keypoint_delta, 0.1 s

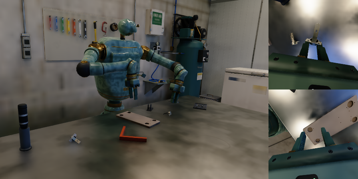R 8 323 1269, 13 99 -1, 51 -8 -86, 47. L 301 373 1390, -20 97 -17, 80 26 54, 24. Base. Camera 447, 1 21 98, 100 -4 0

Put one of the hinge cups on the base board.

R510489508496502479526494518 L491496495435482474481487493 B500500500
